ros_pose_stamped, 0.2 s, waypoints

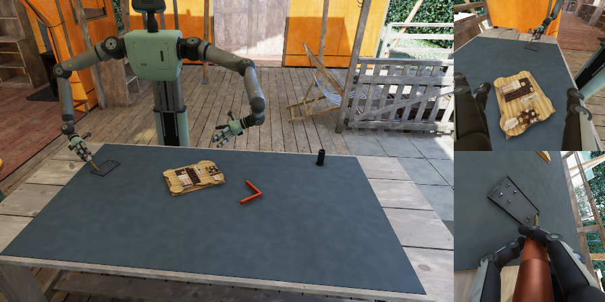R 399 -389 60, 53 68 -52, 66 6 75, 25, tips 0 -13 143, 23 -8 143, 0 30 147, -23 -2 145. L 451 399 272, 0 -91 -42, -100 0 0, 126, tips 0 76 145, 23 -102 130, 0 -74 147, -23 -102 129. Base. Camera 1808 554 987, -85 -6 -52, -7 100 0
right_pose: {position: {x: 0.3993, y: -0.3891, z: 0.0604}, orientation: {x: 0.479, y: 0.727, z: 0.490, w: 0.039}}
right_gripper: {position: 0.0254}
right_thumb: {thumb_x: 0.0000, thumb_y: -0.0134, thumb_z: 0.1430}
right_index: {index_x: 0.0230, index_y: -0.0084, index_z: 0.1431}
right_middle: {middle_x: 0.0000, middle_y: 0.0297, middle_z: 0.1472}
right_ring: {ring_x: -0.0230, ring_y: -0.0023, ring_z: 0.1449}
left_pose: {position: {x: 0.4511, y: 0.3993, z: 0.2718}, orientation: {x: 0.595, y: -0.597, z: 0.381, w: 0.381}}
left_gripper: {position: 0.1261}
left_thumb: {thumb_x: 0.0000, thumb_y: 0.0761, thumb_z: 0.1454}
left_index: {index_x: 0.0230, index_y: -0.1019, index_z: 0.1299}
left_middle: {middle_x: 0.0000, middle_y: -0.0738, middle_z: 0.1468}
left_ring: {ring_x: -0.0230, ring_y: -0.1025, ring_z: 0.1290}
base: {forward: 0.0000, left: 0.0000, turn_left: 0.000}

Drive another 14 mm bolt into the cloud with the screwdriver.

right_pose: {position: {x: 0.4097, y: -0.3828, z: 0.0592}, orientation: {x: 0.478, y: 0.728, z: 0.490, w: 0.040}}
right_gripper: {position: 0.0109}
right_thumb: {thumb_x: 0.0000, thumb_y: 0.0097, thumb_z: 0.1309}
right_index: {index_x: 0.0230, index_y: -0.0077, index_z: 0.1432}
right_middle: {middle_x: 0.0000, middle_y: -0.0021, middle_z: 0.1350}
right_ring: {ring_x: -0.0230, ring_y: -0.0054, ring_z: 0.1435}
left_pose: {position: {x: 0.4508, y: 0.4001, z: 0.2718}, orientation: {x: 0.595, y: -0.598, z: 0.381, w: 0.380}}
left_index: {index_x: 0.0230, index_y: -0.1033, index_z: 0.1283}
base: {forward: 0.0000, left: -0.0006, turn_left: 0.000}
